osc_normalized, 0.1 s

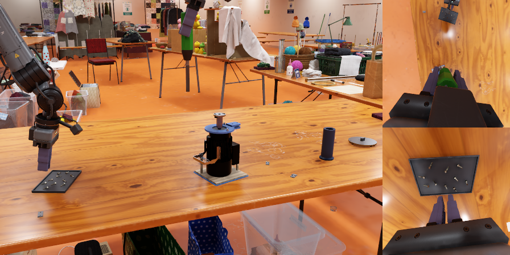R 60 -394 812, -8 -17 -98, 88 -47 2, 12. L 255 -12 1196, -17 -30 -94, -86 50 0, 37. Base. Camera 1160 -602 1236, -79 53 -29, 56 83 -1

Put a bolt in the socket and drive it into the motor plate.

[0.009, 0.006, -0.019, -0.025, 0.024, 0.011, 0.75, 0.000, 0.000, 0.000, 0.000, 0.000, 0.000, 0.43, 0.000, 0.000, 0.000]
